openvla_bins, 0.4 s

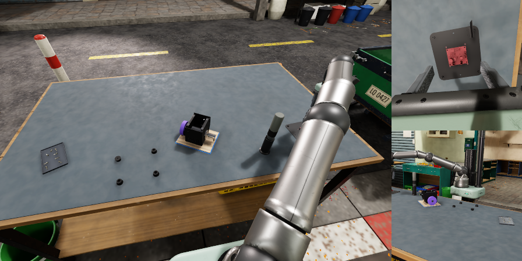R 569 -88 843, 16 67 73, 18 71 -68, 88. Base. Camera 683, 0 -70 -71

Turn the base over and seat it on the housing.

129 160 163 127 119 118 204 128 128 128
